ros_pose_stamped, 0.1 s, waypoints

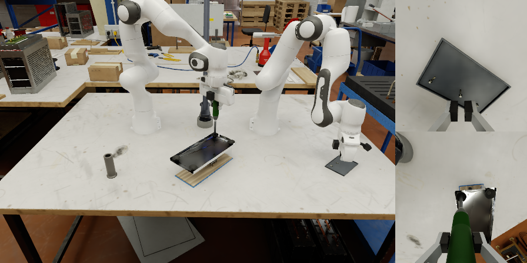R 293 47 267, 0 0 -100, 73 68 0, 31. L 396 662 50, 2 4 -100, 97 -26 1, 9. Camera 1457 -22 805, -86 -1 -51, -2 100 0
right_pose: {position: {x: 0.2934, y: 0.0470, z: 0.2669}, orientation: {x: 0.397, y: 0.918, z: -0.001, w: 0.000}}
right_gripper: {position: 0.0306}
left_pose: {position: {x: 0.3961, y: 0.6616, z: 0.0498}, orientation: {x: -0.792, y: -0.610, z: -0.021, w: 0.012}}
left_gripper: {position: 0.0087}

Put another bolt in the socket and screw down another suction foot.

right_pose: {position: {x: 0.2933, y: 0.0470, z: 0.2608}, orientation: {x: 0.404, y: 0.915, z: -0.002, w: -0.001}}
right_gripper: {position: 0.0205}
left_pose: {position: {x: 0.3958, y: 0.6612, z: 0.0491}, orientation: {x: -0.791, y: -0.611, z: -0.018, w: 0.010}}
left_gripper: {position: 0.0094}
